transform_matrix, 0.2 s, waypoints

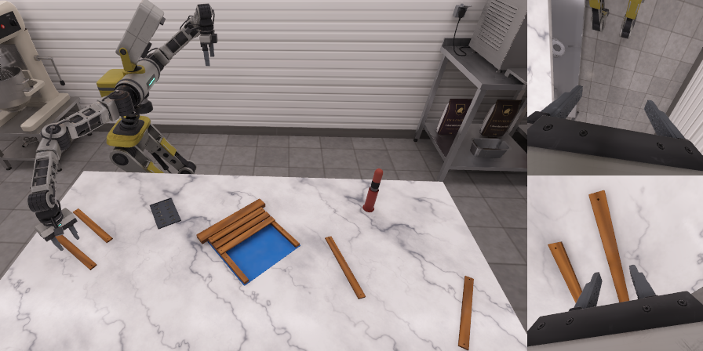R -22 -755 57, 0 0 -100, -54 -84 0, 50. L 394 83 418, 0 0 -100, 0 100 0, 110. Base. Camera 743 -1434 987, -5 76 -65, 100 5 -1
right matrix: 0.843 -0.539 0.001 -0.022 -0.539 -0.843 -0.001 -0.755 0.001 0.000 -1.000 0.057; gripper: 0.050
left matrix: -1.000 0.004 -0.003 0.394 0.004 1.000 0.001 0.083 0.003 0.001 -1.000 0.418; gripper: 0.110
base: 0.000 0.000 0.000

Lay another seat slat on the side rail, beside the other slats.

right matrix: 0.842 -0.539 0.001 -0.022 -0.539 -0.842 -0.001 -0.754 0.001 0.000 -1.000 0.050; gripper: 0.046
